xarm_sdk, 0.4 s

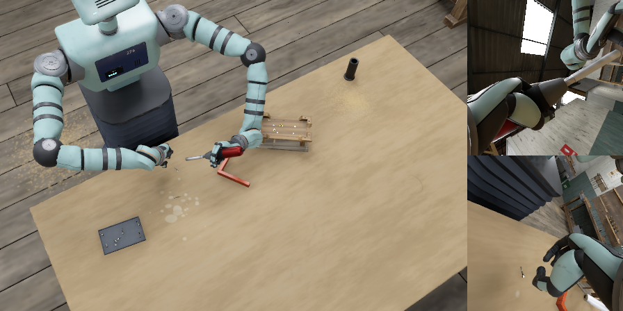R 426 -9 82, 13 16 -98, -72 69 1, 5, tips 15 27 91, 15 52 92, 6 37 62. L 578 100 186, 54 -82 -19, 26 37 -89, 0, tips 12 -34 102, 17 -39 103, 5 -35 101. Base. Camera 1260 -231 1492, -44 27 -86, 51 86 0
right.set_servo_cartesian([425.5, -8.6, 82.1, 179.4, 11.8, -133.7])
right.set_gripper_position(51)
right.move_thumb(14.9, 26.9, 90.6)
right.move_index(14.8, 52.1, 91.6)
right.move_middle(5.7, 36.6, 62.0)
left.set_servo_cartesian([578.1, 100.1, 186.1, -101.8, 24.6, -151.8])
left.set_gripper_position(0)
left.move_thumb(12.4, -34.3, 101.8)
left.move_index(17.4, -39.2, 103.0)
left.move_middle(5.0, -35.3, 101.4)
base.move(0.0, 0.0, 0.0)

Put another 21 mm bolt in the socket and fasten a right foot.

right.set_servo_cartesian([434.0, 4.8, 61.4, 179.0, 5.9, -149.9])
right.set_gripper_position(57)
right.move_thumb(14.9, 26.8, 90.6)
right.move_index(15.4, 52.5, 91.4)
right.move_middle(5.7, 36.7, 62.1)
left.set_servo_cartesian([613.6, 125.1, 201.7, -102.1, 24.6, -151.8])
left.move_thumb(12.5, -57.3, 90.8)
left.move_index(15.0, -21.0, 92.3)
left.move_middle(4.1, -32.4, 99.6)
base.move(0.0, -0.1, 0.0)
